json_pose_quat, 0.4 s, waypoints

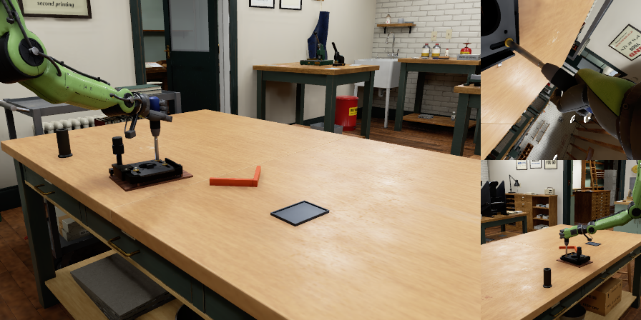R 575 -302 176, 76 -64 -15, 62 77 -16, 0, tips 36 61 104, 19 35 72, 5 34 73, -9 29 68. Base. Camera -475 -916 389, 89 34 -29, 36 -93 -1
{"arm": {"position": [0.575, -0.302, 0.176], "rotation": [0.594, 0.202, 0.729, -0.273], "gripper": 0.000, "thumb": [0.036, 0.061, 0.104], "index": [0.019, 0.035, 0.072], "middle": [0.005, 0.034, 0.073], "ring": [-0.009, 0.029, 0.068]}, "base": [0.000, 0.000, 0.000]}

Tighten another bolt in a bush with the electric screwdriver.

{"arm": {"position": [0.575, -0.304, 0.171], "rotation": [0.595, 0.200, 0.728, -0.274], "thumb": [0.034, 0.064, 0.102], "index": [0.020, 0.045, 0.058], "middle": [0.005, 0.043, 0.057], "ring": [-0.010, 0.040, 0.050]}}
